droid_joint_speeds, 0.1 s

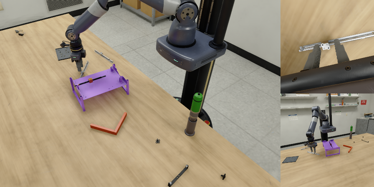R joints 35 75 55 0 49 4, 536 -333 43, 0 0 -100, -63 -78 0, 33. Torso joints 590. Base. Camera 930 760 842, -45 -59 -67, -80 61 1

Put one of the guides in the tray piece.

[-0.04, -0.03, 0.09, 0.00, -0.07, -0.17, 0.70, 0.000, 0.000, 0.000, 0.00]
